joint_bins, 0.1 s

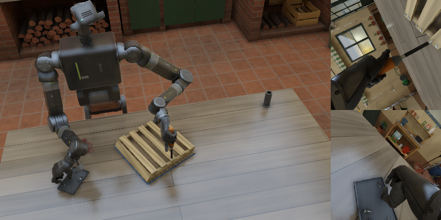R joints 22 3 -25 88 -33 -110 89, 460 -223 20, 2 -10 -99, 23 -97 11, 2, tips 17 34 106, 18 60 108, 7 43 74, -10 41 66, -21 39 60. L joints 11 54 -23 124 -9 -61 -16, 494 379 211, 58 76 -31, -78 62 8, 0, tips 66 -96 78, 22 -30 72, 6 -28 61, -11 -27 54, -28 -40 69. Torso joints 324. Base. Camera 1534 164 1415, -72 10 -68, 18 98 -4

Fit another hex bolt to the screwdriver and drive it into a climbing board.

128 128 128 128 128 128 128 5 128 128 128 128 128 128 128 128 128 128 128 128 128 128 128 128 128 128 128 128 128 128 0 128 128 128 128 128 128 128 128 128 128 128 128 128 128 128 128 128 128 128
